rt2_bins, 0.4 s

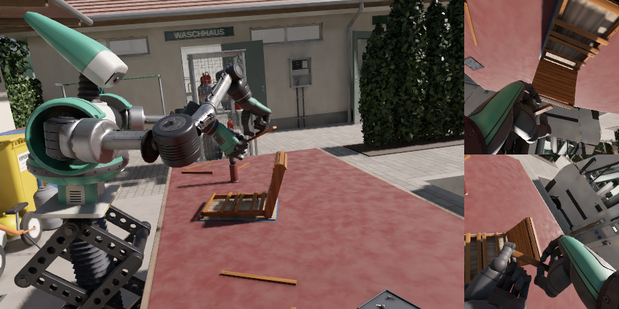R 559 -38 293, -5 -9 -99, 88 46 -9, 2, tips 17 33 107, 18 57 108, 6 44 66, -10 41 59, -21 41 54. L 533 16 269, 84 52 -14, -15 49 86, 13, tips 18 -27 106, 18 -67 108, 6 -44 74, -10 -41 65, -21 -38 57. Base. Camera 357 -1045 481, 11 97 -22, 99 -14 -9

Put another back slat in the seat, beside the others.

0 128 128 128 128 128 128 255 128 128 128 128 128 128 128 128 128 128 128 128 128 128 128 117 121 130 128 128 128 221 128 128 128 128 128 128 128 128 128 128 128 128 127 127 129 128 128 128
